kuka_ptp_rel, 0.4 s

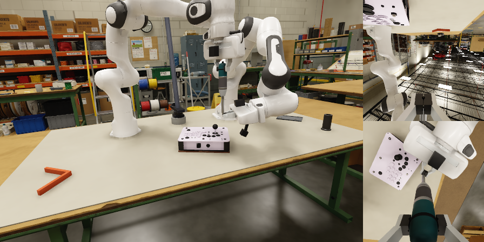R joints 26 13 13 96 -3 71 -61, 560 22 1134, 0 1 -100, 99 17 0, 34. L joints -13 38 30 111 67 74 39, 564 35 944, -35 -93 -15, 94 -35 -1, 1. Camera 1278 -384 1172, -91 29 -29, 32 95 -5

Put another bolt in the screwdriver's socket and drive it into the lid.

R: GRIP(0.0)
L: PTP_REL {A1 -0.18, A2 -0.78, A3 0.21, A4 0.28, A5 0.19, A6 0.22, A7 0.41}
L: GRIP(0.0)
